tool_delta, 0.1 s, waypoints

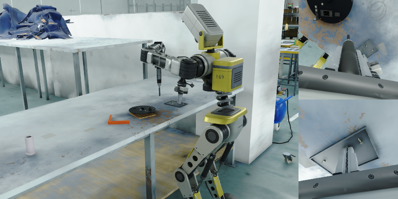R 203 632 2143, -16 98 -9, 50 0 -87, 2. L 58 417 2035, 1 100 0, 14 -1 99, 30. Base. Camera 649, -1 27 96, 100 3 0

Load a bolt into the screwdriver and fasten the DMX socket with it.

R497501491500500499498 L500500499500501501490 B500500500
